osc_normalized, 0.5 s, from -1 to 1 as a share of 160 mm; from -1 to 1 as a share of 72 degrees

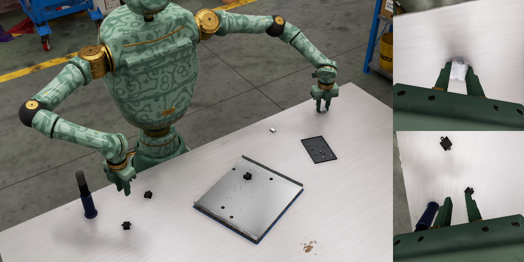R 429 -329 140, 0 1 -100, 93 36 0, 27. L 353 666 15, 0 1 -100, 39 92 1, 29. Base. Camera 1608 -652 1380, -68 36 -64, 51 86 -5

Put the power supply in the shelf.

[0.000, 0.000, 0.000, 0.000, 0.000, 0.000, 0.51, 0.035, -0.122, 0.243, 0.001, 0.000, 0.057, 0.56, 0.000, 0.000, 0.000]
